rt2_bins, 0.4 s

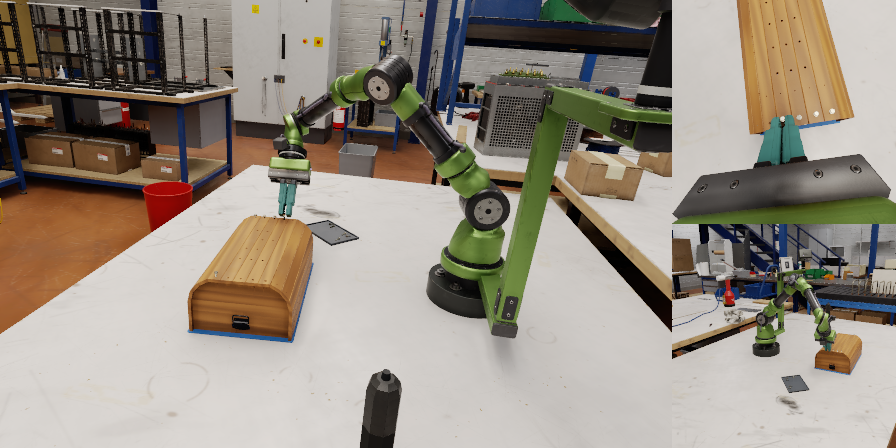R 427 -51 130, -6 56 -83, 99 10 0, 6. Camera 163 890 493, 14 -92 -37, -98 -18 7

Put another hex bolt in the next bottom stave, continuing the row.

0 128 123 135 128 128 128 255
